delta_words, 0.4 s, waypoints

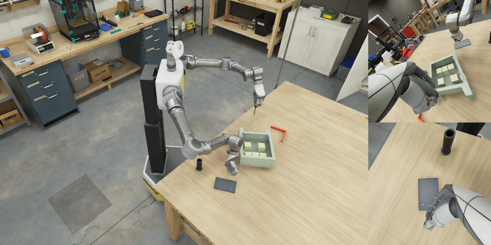R 319 1439 1036, 34 58 -74, -51 77 37, 0, tips 19 45 122, 20 56 123, 7 48 69, -11 46 61. L 523 1220 1528, 1 100 8, -26 -7 96, 21, tips 16 -31 133, 27 -67 134, 7 -70 134, -11 -46 60. Base. Camera 1554, -1 68 74, 100 1 0

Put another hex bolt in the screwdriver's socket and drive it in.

R right 38 up 26 away 78 cw 6 tipright 27t500505498i501496498m500500500r500500500 L left 44 up 7 near 43 ccw 1 close 15t492466485i496513496m499518491r500501500 B500500500
